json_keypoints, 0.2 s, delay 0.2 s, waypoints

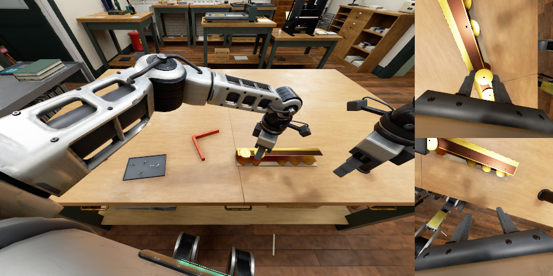R 385 -290 157, 0 0 -100, 70 -71 0, 56. L 450 -94 68, 0 0 -100, -96 28 0, 38. Base. Head 14 48. Camera 116 19 473, 65 16 -74, 24 -97 0
{"right": {"points": [384.5, -289.7, 277.4, 358.4, -262.7, 157.3, 411.7, -316.5, 157.5]}, "left": {"points": [449.6, -94.7, 188.5, 422.4, -86.3, 68.4, 477.8, -102.3, 68.6]}, "base": [0.0, 0.0, 0.000], "head": [0.243, 0.838]}

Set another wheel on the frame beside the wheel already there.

{"right": {"points": [384.4, -290.0, 277.3, 358.5, -262.6, 157.3, 411.6, -316.6, 157.4]}, "left": {"points": [449.7, -94.7, 187.5, 419.8, -85.7, 67.4, 480.5, -103.0, 67.6]}, "head": [0.240, 0.838]}
